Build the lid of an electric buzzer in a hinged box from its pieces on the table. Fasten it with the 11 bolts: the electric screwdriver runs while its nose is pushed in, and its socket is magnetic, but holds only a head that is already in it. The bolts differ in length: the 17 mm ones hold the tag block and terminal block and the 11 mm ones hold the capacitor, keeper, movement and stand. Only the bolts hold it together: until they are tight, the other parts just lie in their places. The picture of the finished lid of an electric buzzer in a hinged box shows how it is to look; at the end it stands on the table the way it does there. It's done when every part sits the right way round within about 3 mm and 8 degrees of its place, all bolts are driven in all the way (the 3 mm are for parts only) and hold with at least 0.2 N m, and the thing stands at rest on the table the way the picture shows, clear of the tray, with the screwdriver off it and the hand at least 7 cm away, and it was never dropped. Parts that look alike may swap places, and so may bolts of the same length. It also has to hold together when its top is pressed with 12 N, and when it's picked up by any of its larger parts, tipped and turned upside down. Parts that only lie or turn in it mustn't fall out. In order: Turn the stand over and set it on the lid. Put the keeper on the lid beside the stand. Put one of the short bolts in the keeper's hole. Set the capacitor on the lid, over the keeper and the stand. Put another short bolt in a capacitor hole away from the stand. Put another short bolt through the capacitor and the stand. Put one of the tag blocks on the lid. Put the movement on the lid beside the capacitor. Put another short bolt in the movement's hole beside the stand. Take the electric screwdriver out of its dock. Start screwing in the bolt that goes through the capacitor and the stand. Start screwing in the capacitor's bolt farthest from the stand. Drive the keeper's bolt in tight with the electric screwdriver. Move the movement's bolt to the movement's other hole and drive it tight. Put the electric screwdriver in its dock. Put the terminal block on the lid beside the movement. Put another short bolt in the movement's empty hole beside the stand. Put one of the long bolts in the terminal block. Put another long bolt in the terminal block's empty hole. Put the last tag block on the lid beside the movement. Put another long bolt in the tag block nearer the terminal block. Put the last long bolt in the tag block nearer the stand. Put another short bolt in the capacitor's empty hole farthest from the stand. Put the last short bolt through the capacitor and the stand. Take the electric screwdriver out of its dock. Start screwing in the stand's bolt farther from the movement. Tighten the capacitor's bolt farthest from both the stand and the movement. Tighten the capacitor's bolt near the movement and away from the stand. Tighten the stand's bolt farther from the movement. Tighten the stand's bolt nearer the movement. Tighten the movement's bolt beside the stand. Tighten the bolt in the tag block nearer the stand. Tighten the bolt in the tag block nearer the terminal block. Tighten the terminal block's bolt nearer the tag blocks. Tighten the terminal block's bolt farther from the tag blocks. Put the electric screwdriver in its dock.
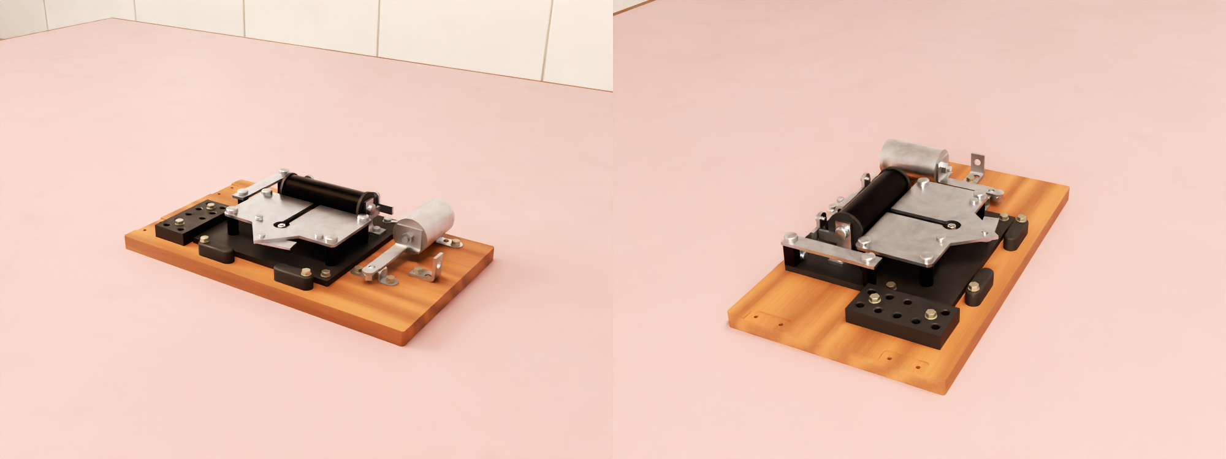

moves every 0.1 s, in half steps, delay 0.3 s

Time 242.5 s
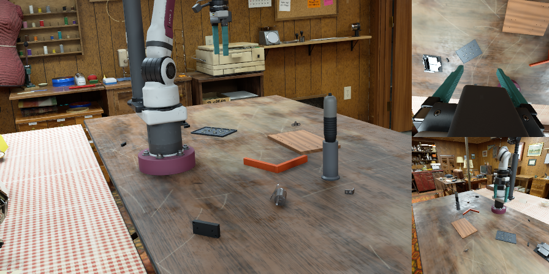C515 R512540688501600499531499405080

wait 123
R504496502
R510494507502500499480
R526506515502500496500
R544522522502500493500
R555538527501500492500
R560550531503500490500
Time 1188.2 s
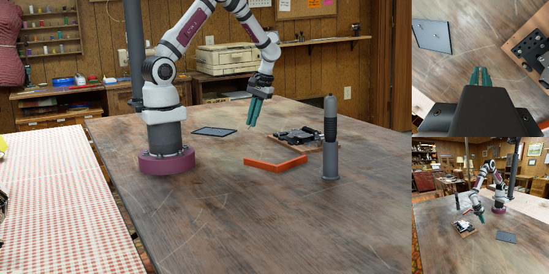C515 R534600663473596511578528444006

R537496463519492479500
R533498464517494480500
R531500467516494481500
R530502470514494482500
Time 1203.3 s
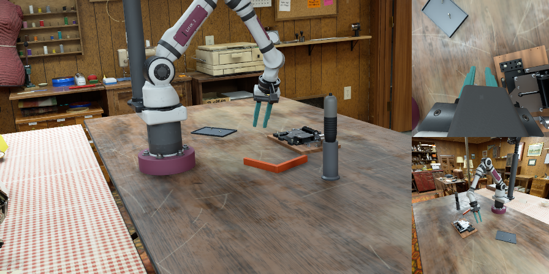C515 R538600660482592536598517505022

R441512575481480487500
R441512575484482485500
R442512573488484484500
R445516567493486483500
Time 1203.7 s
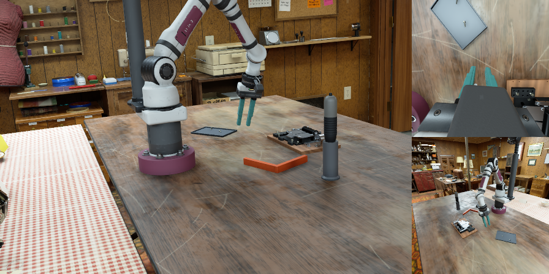C515 R525602675481597514597516517022

R454518556495488484500
R463516547498490487500
R470514534501494492500
R484512522502496496500
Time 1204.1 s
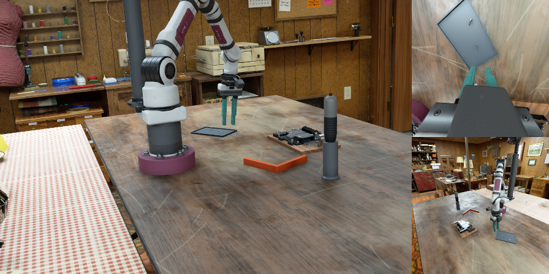C515 R513605690493600502596506528022

R493510510500498497500
R498504504502500499500
R500500500
hold
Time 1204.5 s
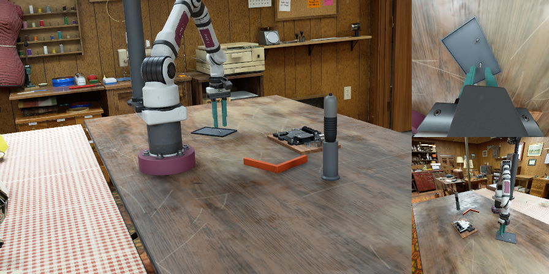C515 R507608698501600500594499533022

hold
hold
hold
hold
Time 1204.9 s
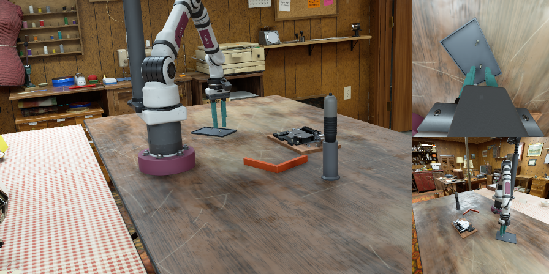C515 R507608699501600501594499533022

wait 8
R500502500500500500488
R500506500
R500510500
R500512500
R502514499500498500500
R500514497
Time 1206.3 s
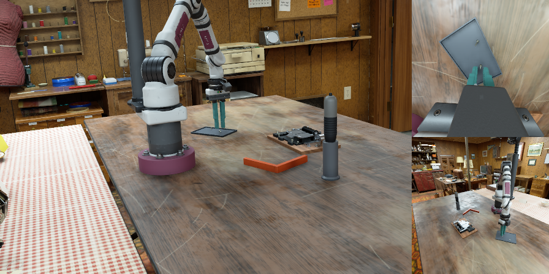C515 R507609698501600501594499533010

R499512498
R500506500
R500504500
R500502500
